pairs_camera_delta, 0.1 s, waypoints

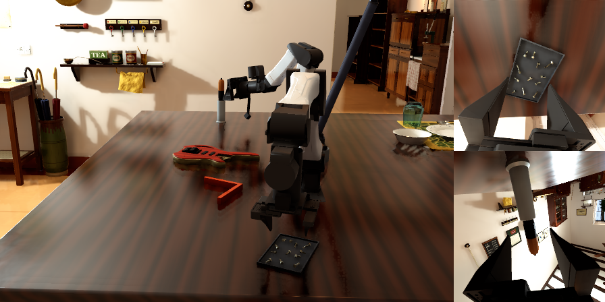R 16 -252 2167, -71 -4 71, -70 22 -68, 75. L 135 169 996, 0 96 29, 95 9 -29, 75. Camera 1262, 1 -96 -28

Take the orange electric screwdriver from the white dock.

R: position x=-5 y=-3 z=+7 rotation rx=-0.1 ry=+0.0 rz=+1.2 | L: position x=+0 y=-1 z=+0 rotation rx=-0.8 ry=-0.3 rz=+0.4
